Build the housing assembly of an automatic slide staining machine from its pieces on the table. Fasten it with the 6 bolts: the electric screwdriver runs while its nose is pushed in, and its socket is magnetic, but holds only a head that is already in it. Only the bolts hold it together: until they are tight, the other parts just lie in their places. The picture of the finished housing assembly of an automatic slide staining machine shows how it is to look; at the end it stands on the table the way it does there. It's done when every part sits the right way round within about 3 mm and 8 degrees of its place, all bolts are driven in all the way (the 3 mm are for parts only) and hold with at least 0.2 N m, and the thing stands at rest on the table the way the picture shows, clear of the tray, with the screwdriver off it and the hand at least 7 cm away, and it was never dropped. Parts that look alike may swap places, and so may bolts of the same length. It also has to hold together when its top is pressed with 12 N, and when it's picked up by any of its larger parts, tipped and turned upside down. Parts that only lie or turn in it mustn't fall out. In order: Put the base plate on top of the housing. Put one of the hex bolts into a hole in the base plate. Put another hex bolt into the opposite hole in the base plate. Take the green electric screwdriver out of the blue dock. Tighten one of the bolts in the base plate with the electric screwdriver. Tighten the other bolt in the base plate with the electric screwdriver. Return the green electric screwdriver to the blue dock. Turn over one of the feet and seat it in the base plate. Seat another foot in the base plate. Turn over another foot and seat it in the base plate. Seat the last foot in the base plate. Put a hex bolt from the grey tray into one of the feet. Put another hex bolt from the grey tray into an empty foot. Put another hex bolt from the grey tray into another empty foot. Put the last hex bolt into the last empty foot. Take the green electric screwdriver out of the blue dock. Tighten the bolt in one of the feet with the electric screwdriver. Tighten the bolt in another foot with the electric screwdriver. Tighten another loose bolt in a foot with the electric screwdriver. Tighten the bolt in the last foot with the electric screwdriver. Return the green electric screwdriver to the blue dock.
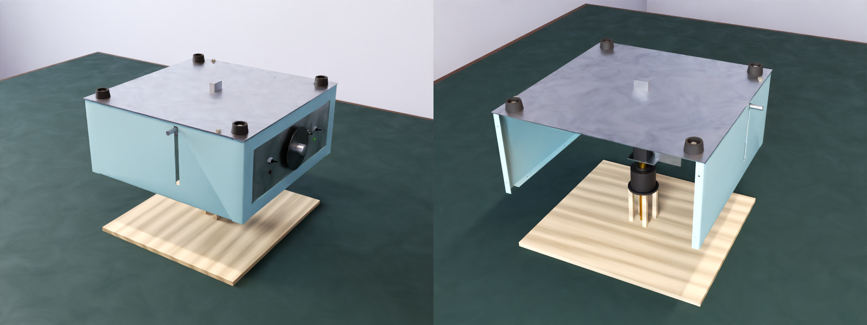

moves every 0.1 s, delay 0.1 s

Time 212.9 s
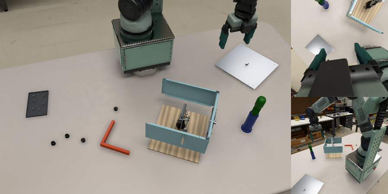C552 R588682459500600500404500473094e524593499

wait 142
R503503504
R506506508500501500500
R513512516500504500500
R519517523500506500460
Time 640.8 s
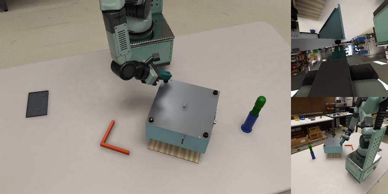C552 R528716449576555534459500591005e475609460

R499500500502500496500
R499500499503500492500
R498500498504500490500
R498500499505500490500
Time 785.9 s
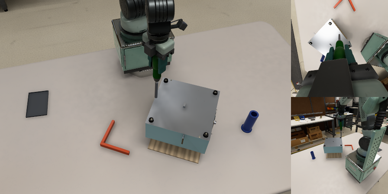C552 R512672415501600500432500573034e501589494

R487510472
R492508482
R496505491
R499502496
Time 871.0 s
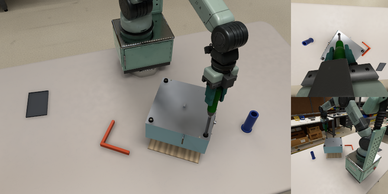C552 R558681389499598483412491454034e521605469

hold
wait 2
R500501500
R500500500
hold
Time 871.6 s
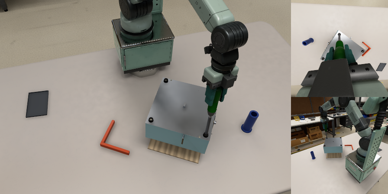C552 R558681389499598483412491454034e521605469

hold
hold
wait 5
R500499500
R501498500
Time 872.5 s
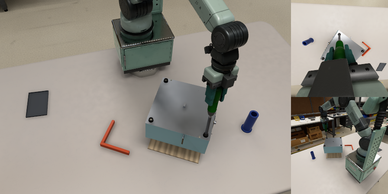C552 R558681389499598483412491454034e521605469

hold
R500497499501500500500
R499497495503500500500
R499497490506500500500
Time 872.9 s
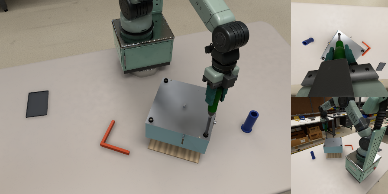C552 R558680389499599484412491454034e521605469

R499498487508500499500
R499498487508500499500
R499499488508500499500
R499500489507500500500
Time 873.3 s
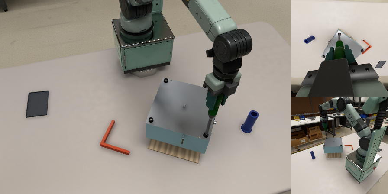C552 R558680384500600495412497453034e522612461

R499500493
R500499497501500500500
hold
hold
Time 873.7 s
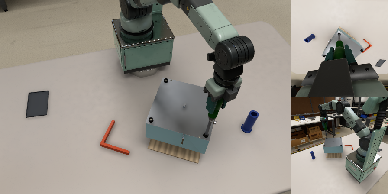C552 R558680382500600500412500453034e523618455

hold
hold
hold
hold
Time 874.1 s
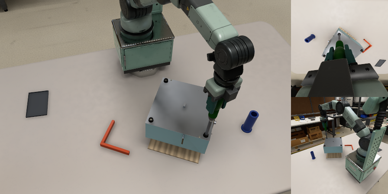C552 R558680382500600500412500453034e523618455

hold
hold
hold
hold
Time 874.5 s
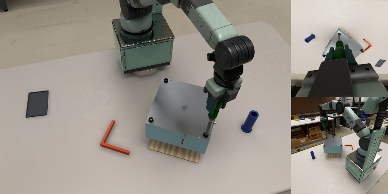C552 R558680382500600500412500453034e523618455

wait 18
R500499500501500500500
hold
R500500499
hold
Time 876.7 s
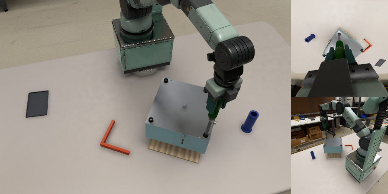C552 R558680381500600501412500453034e523619455

R500501500
R500501500
R500502500
hold
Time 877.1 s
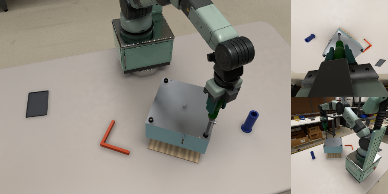C552 R558680381500600501412500453034e523619455

hold
R500502500
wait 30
R500501500
R500500500
R499498500500501500500
R499495500500503500500
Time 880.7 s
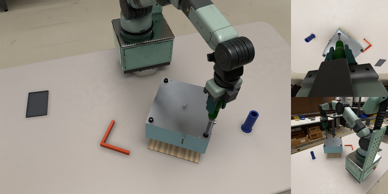C552 R558680381500600501412500453034e523619455

R496492502500509500500
R493491504500516500500
R490492505499522500500
R489494505499524500500
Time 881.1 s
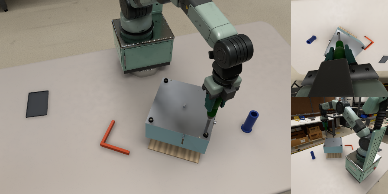C552 R556678382500600501406500465034e522617456

R491496505500521499500
R493498503500515499500
R497499502500507500500
hold
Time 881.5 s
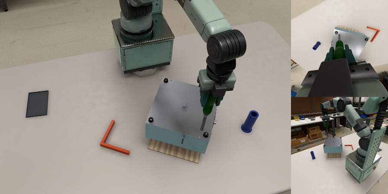C552 R553676384501600500400501493034e521613459

hold
hold
hold
R500499500500501500500
hold
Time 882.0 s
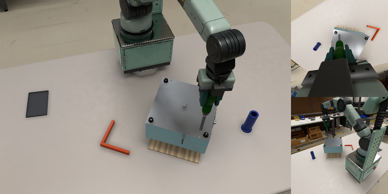C552 R553676384500600500400500494034e521613459

hold
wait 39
R502500499
R504500498
R508501497
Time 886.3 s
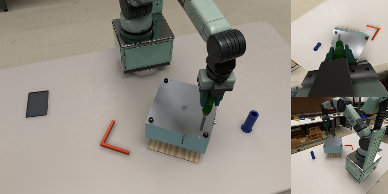C552 R553677384500600500400500495034e521613459

R511502497
R512504496
R509504496
R505503497
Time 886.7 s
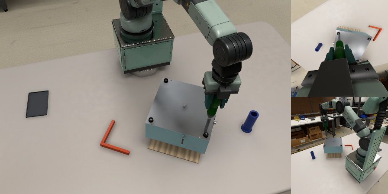C552 R557678382500600500400500495034e523617457

hold
R500501500
R499502500
R500503500
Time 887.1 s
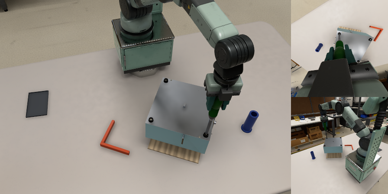C552 R558679382500600500400500495034e524618456

R500503499
R500503500
R500503500
hold
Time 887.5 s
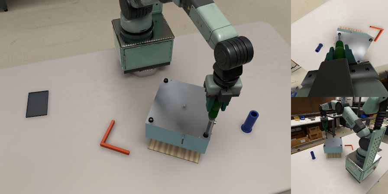C552 R558680382500600500400500495034e524618456

R500503500
R500503500
R500503501
hold
R499502501
R499502500
